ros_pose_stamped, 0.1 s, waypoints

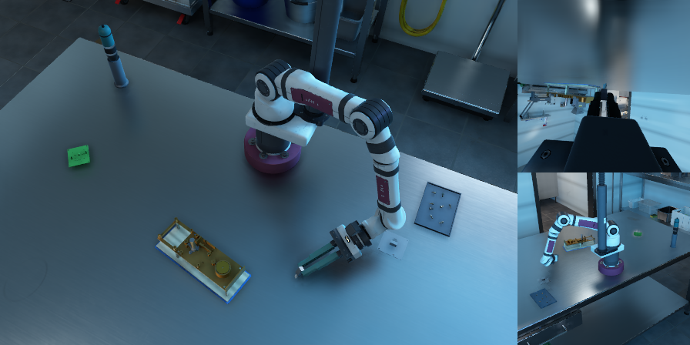R 321 238 33, 71 -59 -39, 64 77 0, 11. Camera 804 348 1128, -52 -25 -82, -44 90 0
pose: {position: {x: 0.3210, y: 0.2382, z: 0.0334}, orientation: {x: 0.286, y: 0.784, z: -0.187, w: 0.519}}
gripper: {position: 0.0112}

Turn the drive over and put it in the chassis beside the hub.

pose: {position: {x: 0.3176, y: 0.2409, z: 0.0290}, orientation: {x: 0.296, y: 0.808, z: -0.172, w: 0.480}}
gripper: {position: 0.0085}
